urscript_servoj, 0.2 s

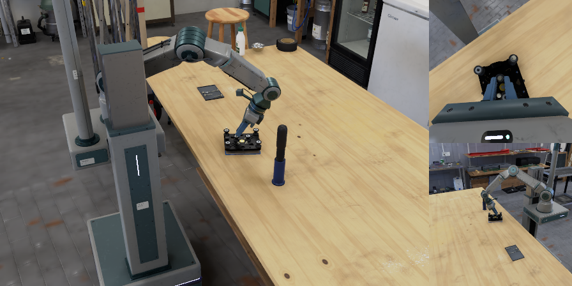R joints 139 56 35 86 157 -77 24, -154 -425 75, 26 42 -87, 84 -54 -1, 17. Torso joints 495. Base. Camera -1564 210 1006, 79 -30 -54, -36 -93 -1
servoj([2.4334, 0.9816, 0.6047, 1.4990, 2.7349, -1.3407, 0.4191])
rq_move(216)
set_torso([0.495])
set_base([0.000, 0.000, 0.0000])

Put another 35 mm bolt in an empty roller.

servoj([2.4344, 0.9249, 0.6275, 1.5641, 2.7438, -1.2961, 0.4351])
